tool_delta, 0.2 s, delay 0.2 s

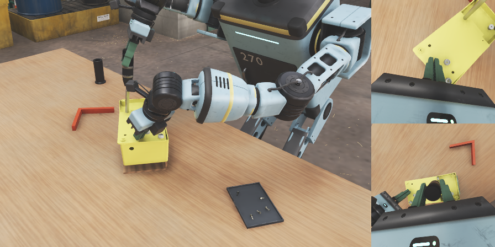R -174 378 1011, -41 90 -16, -18 9 98, 33. L -126 530 843, -41 82 41, 71 1 70, 2. Base. Camera 656, 0 51 86, 100 0 0

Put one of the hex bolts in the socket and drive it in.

R499507501503500501490 L488499516499497499504 B500500500
